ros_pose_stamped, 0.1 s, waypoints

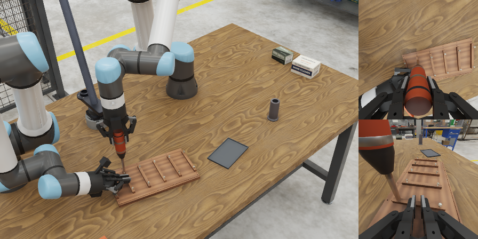R 380 -128 42, 9 90 -43, 99 -11 0, 10. L 339 -98 191, 1 1 -100, 50 87 1, 38. Camera 1312 -627 1140, -60 49 -63, 65 76 -2
right_pose: {position: {x: 0.3796, y: -0.1279, z: 0.0419}, orientation: {x: -0.629, y: -0.565, z: -0.396, w: 0.357}}
right_gripper: {position: 0.0101}
left_pose: {position: {x: 0.3390, y: -0.0979, z: 0.1915}, orientation: {x: 0.257, y: 0.966, z: 0.004, w: 0.002}}
left_gripper: {position: 0.0375}

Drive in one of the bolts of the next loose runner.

right_pose: {position: {x: 0.3796, y: -0.1279, z: 0.0399}, orientation: {x: -0.630, y: -0.568, z: -0.390, w: 0.358}}
left_pose: {position: {x: 0.3384, y: -0.0981, z: 0.1884}, orientation: {x: 0.257, y: 0.966, z: 0.006, w: 0.004}}
left_gripper: {position: 0.0000}
